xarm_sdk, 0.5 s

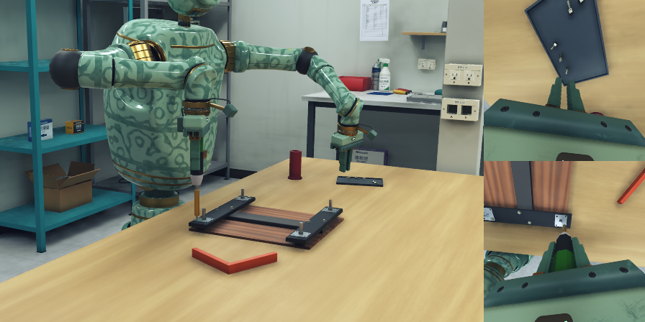R 360 -384 170, 0 0 -100, 35 -94 0, 30. L 497 351 41, -9 15 -98, -35 -93 -12, 12. Base. Camera 1163 -1779 502, -43 88 -20, 90 44 2
right.set_servo_cartesian([359.6, -384.2, 169.8, -179.8, -0.1, 20.3])
right.set_gripper_position(228)
left.set_servo_cartesian([496.8, 351.3, 40.7, -173.3, 7.7, -19.8])
left.set_gripper_position(91)
base.move(0.0, 0.0, 0.0)

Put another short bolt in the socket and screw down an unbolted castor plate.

right.set_servo_cartesian([359.8, -383.8, 164.8, -179.9, -0.2, 20.3])
right.set_gripper_position(4)
left.set_servo_cartesian([496.8, 351.5, 40.6, -173.3, 7.7, -19.8])
